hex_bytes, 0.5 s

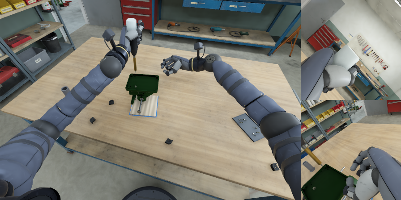R 56 403 523, -83 51 -21, -25 -2 97, 7, tips 17 32 106, 18 63 108, 6 44 74, -10 40 66, -21 39 60. L -16 220 551, 87 -8 49, 50 20 -84, 0, tips 37 -65 102, 20 -35 73, 5 -33 73, -9 -28 70, -21 -28 68. Base. Head 7 50. Camera 637, 0 77 64, 100 0 0

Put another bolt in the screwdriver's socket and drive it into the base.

781A618A689257E7E8EDC8008008008008008008008008008008008008008008006B17C87C3800800800FFF8008008008008008008008008008008008008087F47FD800800800800800
